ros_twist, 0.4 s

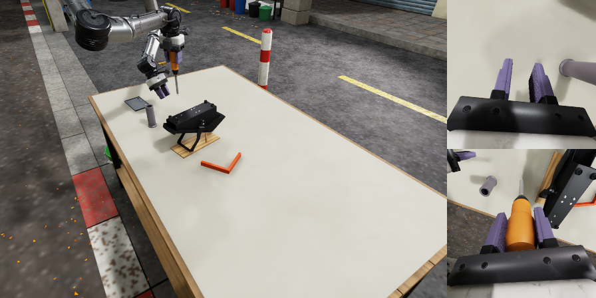R 404 -33 352, 0 1 -100, 99 13 0, 37. L 256 46 114, 55 -3 -84, -8 -100 -2, 28. Base. Camera 1166 -1004 788, -37 70 -61, 88 47 0

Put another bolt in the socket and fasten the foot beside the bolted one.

right_twist: {linear: {x: 0.094, y: -0.189, z: 0.057}, angular: {x: -0.01, y: 0.00, z: -0.13}}
right_gripper: {position: 0.000}
left_twist: {linear: {x: -0.141, y: 0.028, z: -0.022}, angular: {x: 0.22, y: 0.65, z: -0.90}}
left_gripper: {position: 0.028}
cmd_vel: {linear: {x: 0.000, y: 0.000}, angular: {z: 0.000}}
